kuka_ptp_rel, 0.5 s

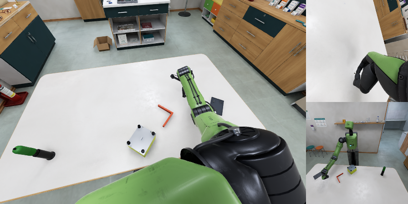R joints 29 27 65 -103 47, 474 -431 844, -45 22 -87, 28 -89 -37, 0, tips 18 41 106, 19 54 107, 6 44 69, -10 41 62. Torso joints 762. Base. Head -22 56. Camera 116 -27 1505, 52 -21 -83, -38 -93 0

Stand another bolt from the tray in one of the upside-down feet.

PTP_REL {A1 3.26, A2 -3.49, A3 3.26, A4 -3.02, A5 -17.83}
GRIP(0.1)
